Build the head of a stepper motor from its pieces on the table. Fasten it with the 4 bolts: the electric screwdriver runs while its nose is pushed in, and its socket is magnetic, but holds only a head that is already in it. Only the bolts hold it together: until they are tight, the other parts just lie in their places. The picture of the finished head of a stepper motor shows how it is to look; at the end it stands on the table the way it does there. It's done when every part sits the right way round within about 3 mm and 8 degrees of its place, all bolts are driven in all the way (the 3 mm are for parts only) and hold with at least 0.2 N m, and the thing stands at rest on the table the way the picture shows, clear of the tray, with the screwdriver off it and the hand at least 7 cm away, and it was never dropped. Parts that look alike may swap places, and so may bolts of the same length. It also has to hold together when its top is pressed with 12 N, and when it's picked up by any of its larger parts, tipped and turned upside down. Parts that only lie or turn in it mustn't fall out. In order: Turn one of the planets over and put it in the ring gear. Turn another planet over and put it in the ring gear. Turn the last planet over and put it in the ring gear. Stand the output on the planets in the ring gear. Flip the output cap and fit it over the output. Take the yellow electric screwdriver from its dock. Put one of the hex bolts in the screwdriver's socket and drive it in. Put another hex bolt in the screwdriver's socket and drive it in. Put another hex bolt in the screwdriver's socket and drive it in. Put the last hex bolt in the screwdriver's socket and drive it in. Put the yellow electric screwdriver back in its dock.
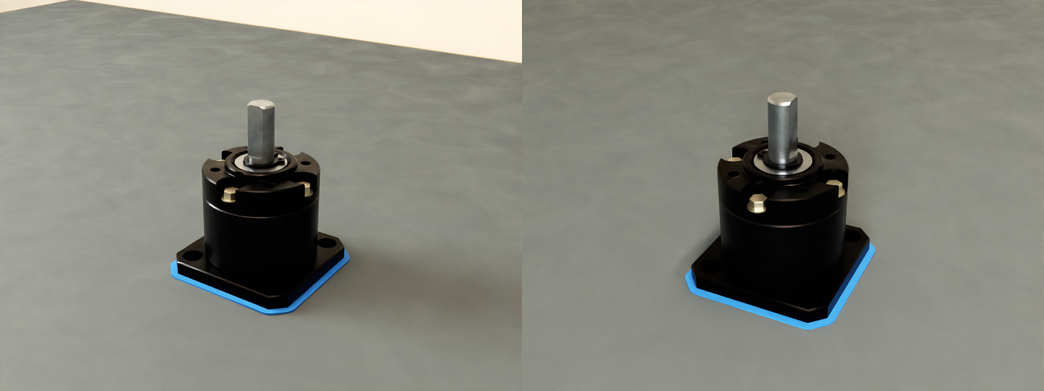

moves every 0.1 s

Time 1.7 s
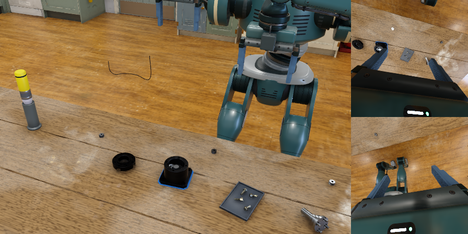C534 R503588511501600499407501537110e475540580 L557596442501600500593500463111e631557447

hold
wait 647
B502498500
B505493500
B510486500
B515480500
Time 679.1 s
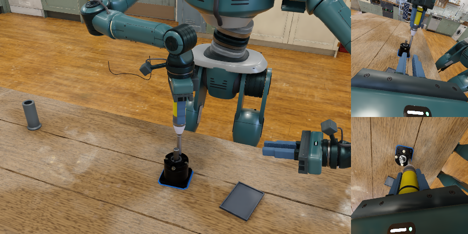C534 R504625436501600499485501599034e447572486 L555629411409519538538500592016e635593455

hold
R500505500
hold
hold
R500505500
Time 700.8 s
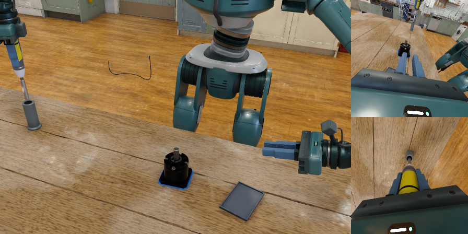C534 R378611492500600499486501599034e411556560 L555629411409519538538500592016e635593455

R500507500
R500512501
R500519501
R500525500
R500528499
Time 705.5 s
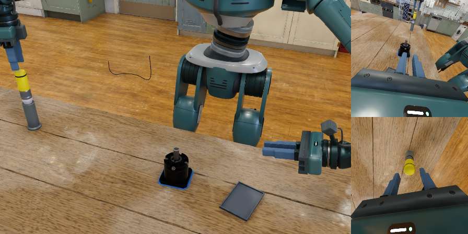C534 R378613492500600499486501599052e411556560 L555629411409519538538500592016e635593455

hold
hold
hold
hold
hold
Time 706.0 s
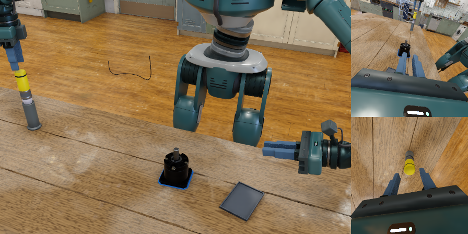C534 R378613492500600499486501599052e411556559 L555629411409519538538500592016e635593455

done
